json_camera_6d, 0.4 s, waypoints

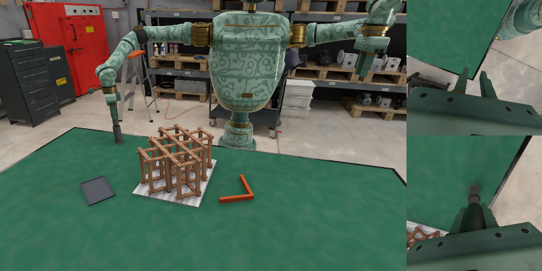R -450 -102 1188, 1 88 47, -37 -44 82, 34. L 566 -226 838, -2 89 46, 4 -46 88, 26. Base. Camera 628, 2 -88 -47
{"right": {"position": [-0.450, -0.102, 1.188], "rotation": [-0.930, 0.183, -0.319, -0.368, -0.438, 0.820], "gripper": 0.034}, "left": {"position": [0.566, -0.226, 0.838], "rotation": [-0.999, -0.033, 0.030, 0.042, -0.464, 0.885], "gripper": 0.026}, "base": [0.000, 0.000, 0.000]}

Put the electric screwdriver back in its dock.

{"right": {"position": [-0.448, -0.102, 1.189], "rotation": [-0.930, 0.188, -0.316, -0.368, -0.445, 0.817], "gripper": 0.060}, "left": {"position": [0.566, -0.226, 0.838], "rotation": [-0.999, -0.033, 0.030, 0.041, -0.464, 0.885], "gripper": 0.026}, "base": [0.000, 0.000, 0.000]}
